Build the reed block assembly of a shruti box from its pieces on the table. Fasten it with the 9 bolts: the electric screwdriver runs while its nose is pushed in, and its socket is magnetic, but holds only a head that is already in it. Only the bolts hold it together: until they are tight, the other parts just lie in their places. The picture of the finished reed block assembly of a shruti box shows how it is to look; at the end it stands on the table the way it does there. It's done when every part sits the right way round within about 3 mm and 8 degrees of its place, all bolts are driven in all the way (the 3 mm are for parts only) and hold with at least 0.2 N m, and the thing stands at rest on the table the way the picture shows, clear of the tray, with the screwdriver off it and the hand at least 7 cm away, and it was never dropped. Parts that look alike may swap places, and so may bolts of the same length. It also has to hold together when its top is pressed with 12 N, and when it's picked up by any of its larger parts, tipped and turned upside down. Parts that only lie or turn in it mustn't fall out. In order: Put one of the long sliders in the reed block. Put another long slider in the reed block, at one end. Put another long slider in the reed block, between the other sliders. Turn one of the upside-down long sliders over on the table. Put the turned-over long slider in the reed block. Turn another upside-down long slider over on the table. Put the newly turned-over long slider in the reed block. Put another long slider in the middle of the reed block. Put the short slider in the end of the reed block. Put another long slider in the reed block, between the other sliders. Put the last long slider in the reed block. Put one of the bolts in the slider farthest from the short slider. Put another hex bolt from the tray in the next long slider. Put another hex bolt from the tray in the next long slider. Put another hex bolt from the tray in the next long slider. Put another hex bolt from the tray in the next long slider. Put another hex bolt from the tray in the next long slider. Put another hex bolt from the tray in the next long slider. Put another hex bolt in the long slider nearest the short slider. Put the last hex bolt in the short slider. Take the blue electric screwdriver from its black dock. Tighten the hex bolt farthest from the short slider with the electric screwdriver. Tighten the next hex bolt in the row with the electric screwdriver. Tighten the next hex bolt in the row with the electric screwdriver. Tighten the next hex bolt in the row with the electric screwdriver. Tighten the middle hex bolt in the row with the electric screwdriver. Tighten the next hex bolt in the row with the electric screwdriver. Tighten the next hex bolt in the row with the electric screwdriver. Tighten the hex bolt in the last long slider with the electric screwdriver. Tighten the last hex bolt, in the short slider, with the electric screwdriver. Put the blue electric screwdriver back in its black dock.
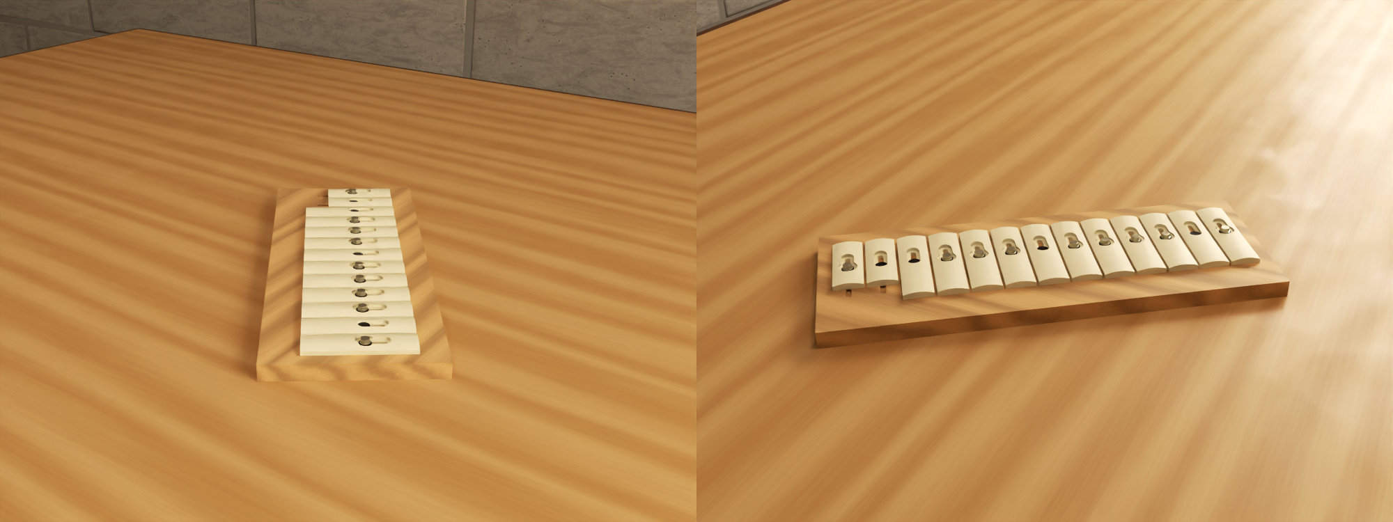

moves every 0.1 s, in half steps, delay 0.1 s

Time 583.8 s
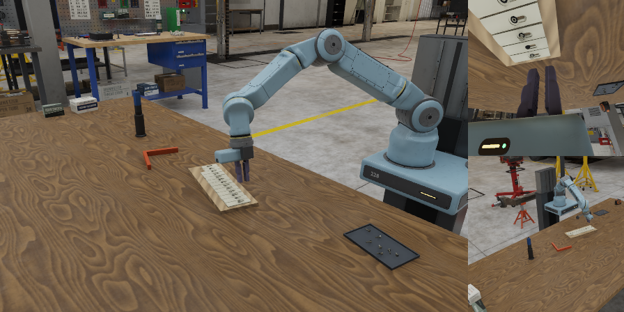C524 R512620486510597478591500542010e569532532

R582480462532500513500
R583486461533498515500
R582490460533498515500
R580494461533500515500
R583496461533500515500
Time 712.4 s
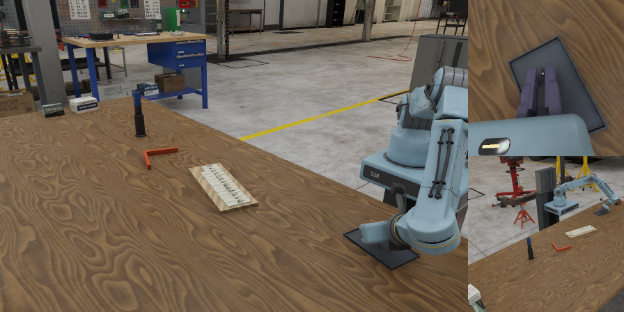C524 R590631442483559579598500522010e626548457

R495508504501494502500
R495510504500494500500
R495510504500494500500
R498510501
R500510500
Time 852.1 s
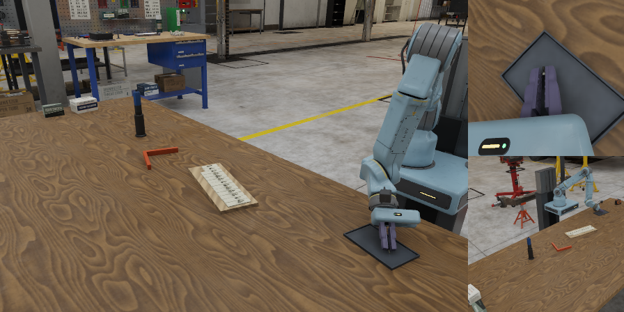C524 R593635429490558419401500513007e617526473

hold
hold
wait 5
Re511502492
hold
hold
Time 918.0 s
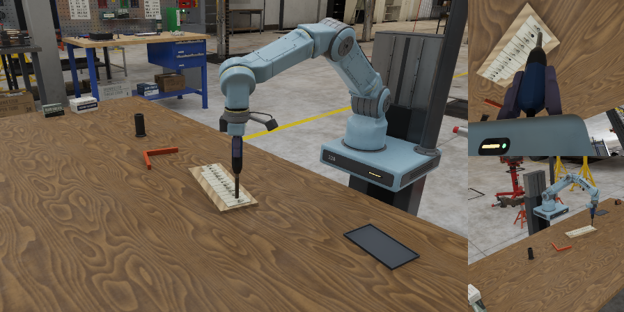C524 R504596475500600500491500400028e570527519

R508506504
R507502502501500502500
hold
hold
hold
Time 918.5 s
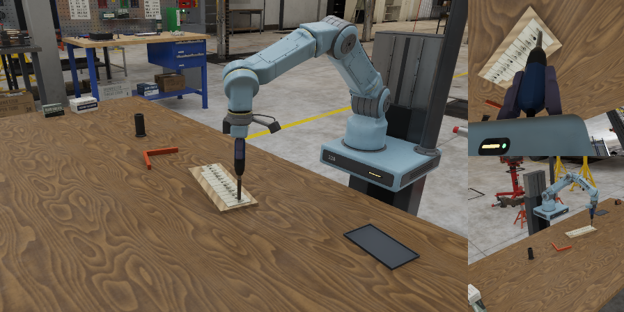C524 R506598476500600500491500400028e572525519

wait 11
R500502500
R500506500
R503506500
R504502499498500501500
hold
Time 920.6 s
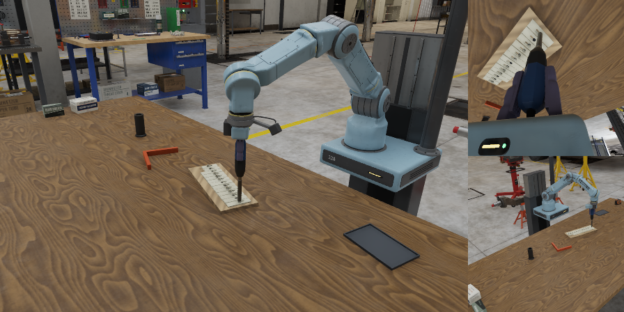C524 R506599476499600499491499400028e572525519

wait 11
R500500500
R500502500
R500506500
R500508500
R500508500
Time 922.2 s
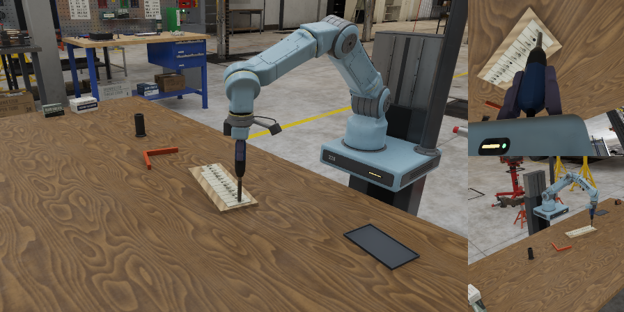C524 R506599476499600499491499400028e572525519

R500508500
R500508500
R500508500
R500508500
hold
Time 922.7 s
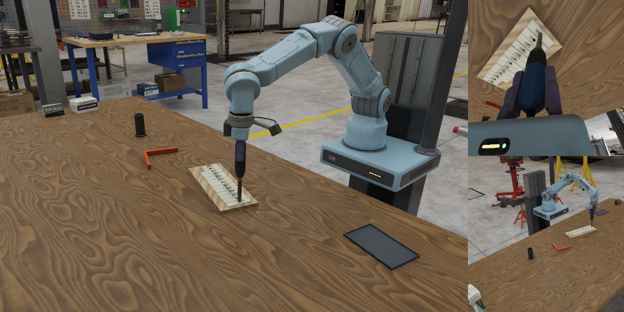C524 R506600476499600499491499400028e572525519

R500508500
R500510500
hold
hold
hold
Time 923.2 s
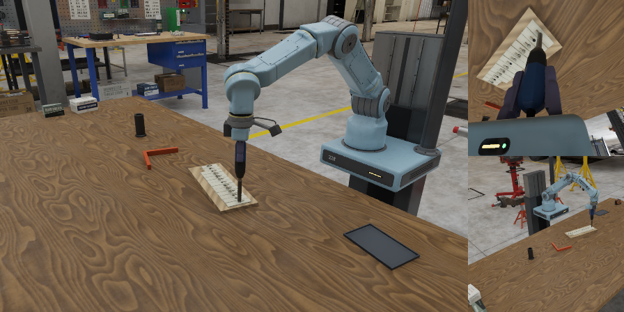C524 R506600476499600499491499400028e572525519

hold
hold
hold
R500510500
hold
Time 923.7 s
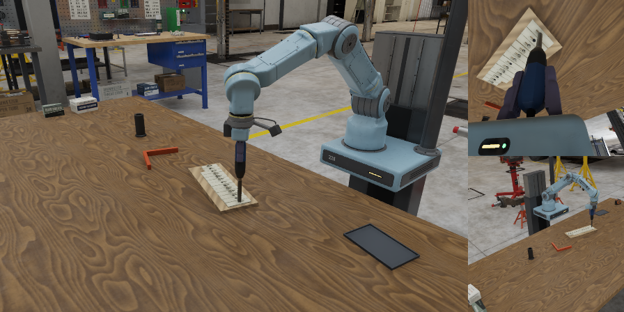C524 R506600476499600499491499400028e572525519

hold
hold
hold
hold
R500510500
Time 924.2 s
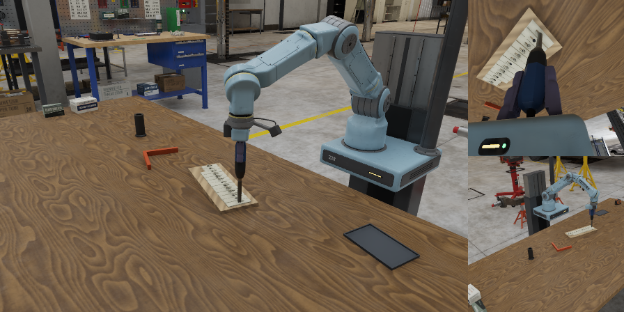C524 R506600476499600499491499400028e572525519

hold
hold
hold
hold
R500510500
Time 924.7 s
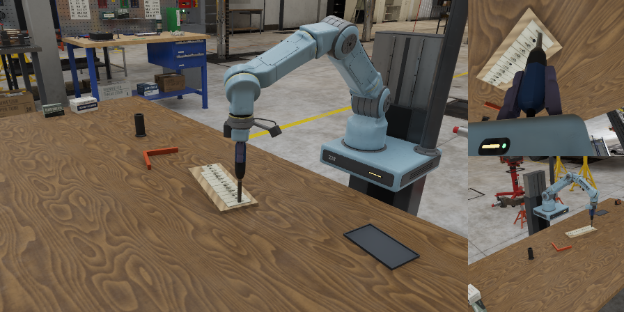C524 R506601476499600499491499400028e572525519

hold
hold
hold
hold
R500510500
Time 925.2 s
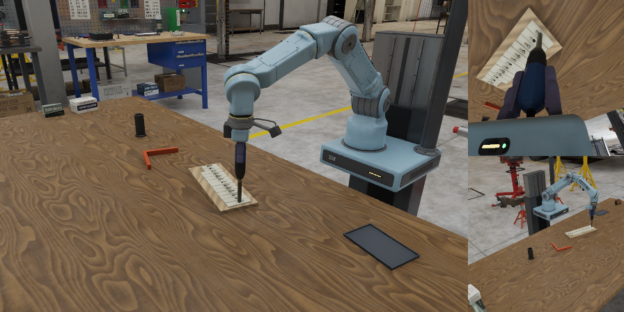C524 R506601476499600499491499400028e572525519

hold
hold
hold
hold
hold
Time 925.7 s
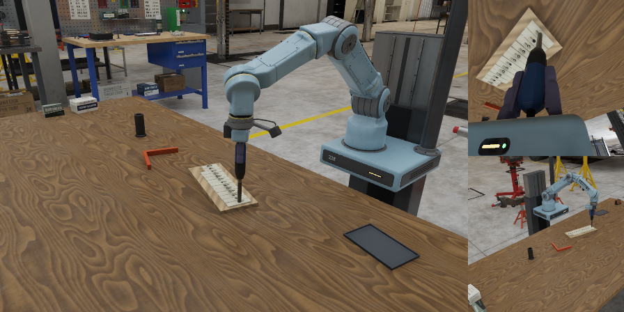C524 R506601476499600499491499400028e572525519

hold
hold
hold
hold
Re486498515
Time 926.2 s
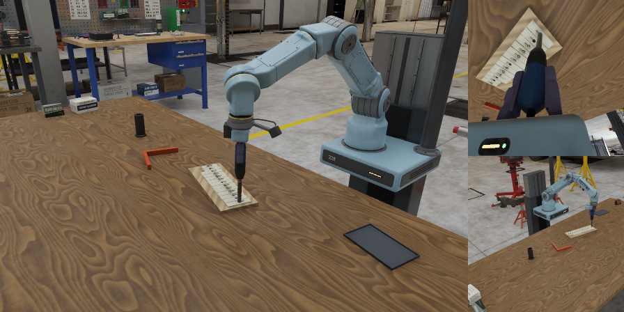C524 R506601476499600499491499400028e572525519

hold
hold
hold
hold
hold
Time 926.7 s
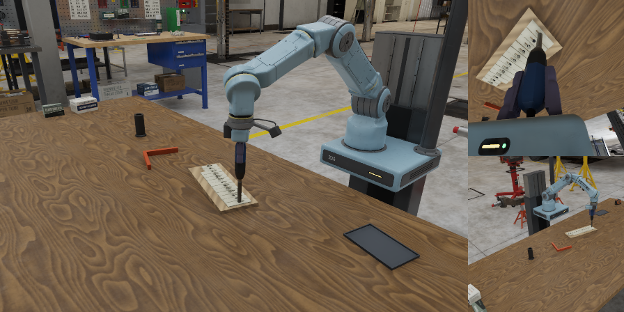C524 R506601476499600499491499400028e570525521

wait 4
R500506500
R500504500
R499500498
R497498500500500497500
R497500502498500497500
R496498505495500496500
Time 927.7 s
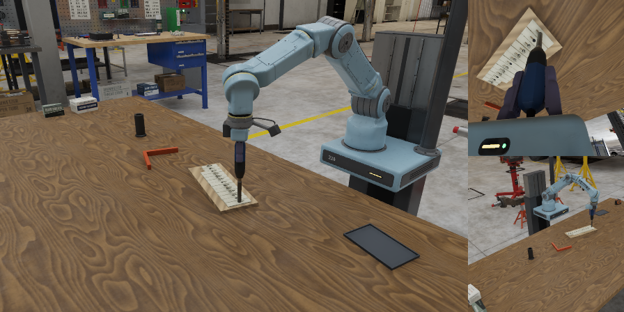C524 R506600476500600500491500400028e570525521

R497498510492500496500
R494498512489500496500
R494498512489500496500
R494500512489500496500
R495500514489500496500
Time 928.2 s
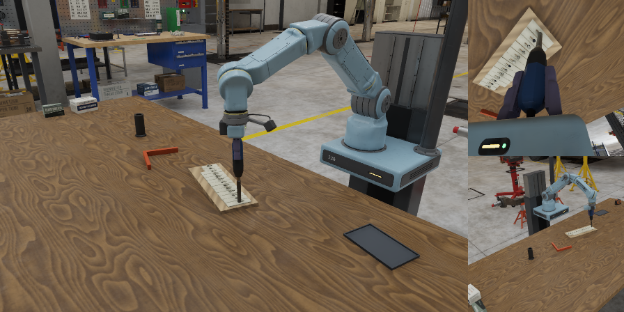C524 R505600479505599491491491401028e567524525

R494500512489500496500
R494500512491500494500
R494500512489500496500
R495500514489500496500
R494500512489500496500
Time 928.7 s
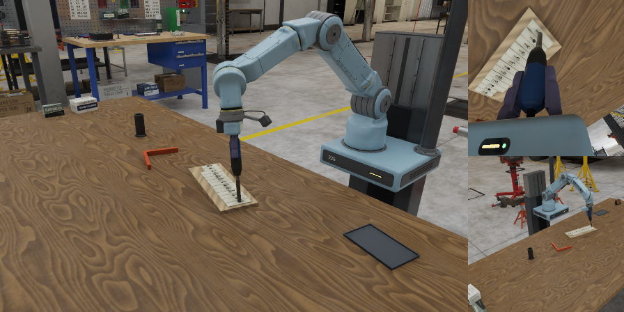C524 R503600482509598481491482402028e564522531

R494500512488500494500
R492502513488500494500
R495502514489500496500
R495502514489502496500
R494502512489500496500
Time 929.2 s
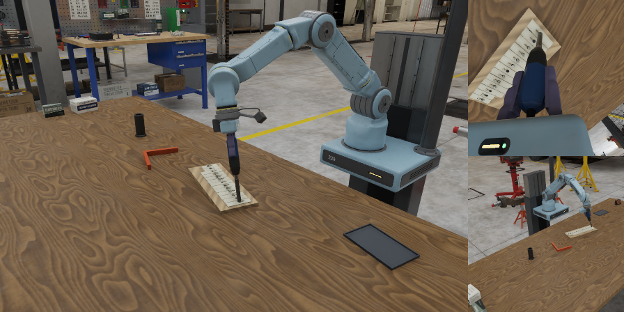C524 R501601486514595471489472405028e561521537

R494502512489500496500
R494502512489500496500
R494502512489500496500
R494504512489500496500
R496502511489500496500
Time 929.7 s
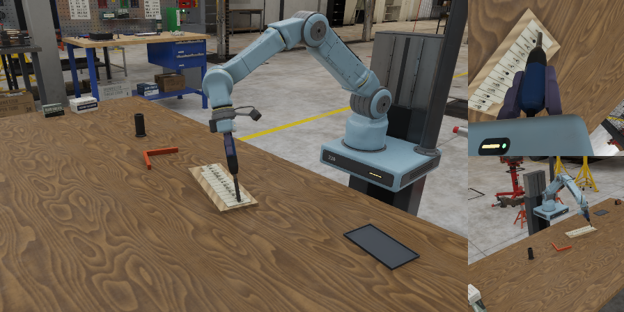C524 R500602489518590461488463408028e557521542

R497500510
R498494504
R500488500
R500484500
R500482497506500501500
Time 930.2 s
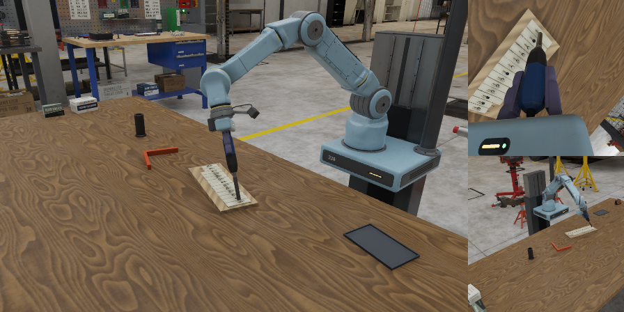C524 R499601490520588458487459409028e555521545

R499480496514500505500
R500480490522500509500
R499482488527500513500
R499486486531500515500
R499492486531500515500
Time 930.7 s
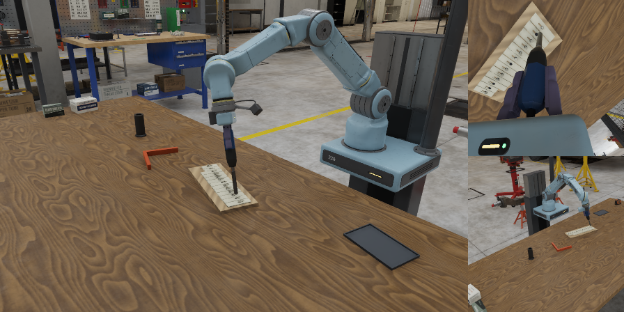C524 R499596488512596474490475404028e560520539

R501496487529500513500
R501500487527500513500
R501502492520500510500
R501506494512500506500
R500506497508500504500
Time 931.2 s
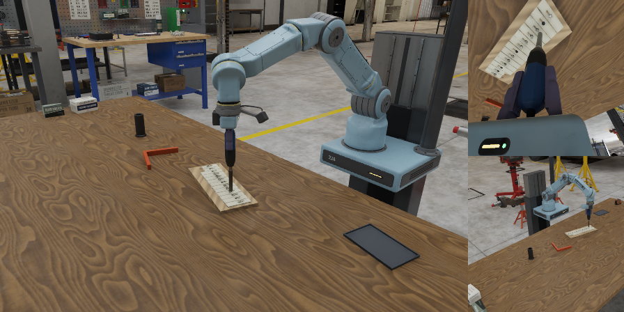C524 R499596485501600497491497400028e566523528

hold
hold
hold
hold
R500498500
hold
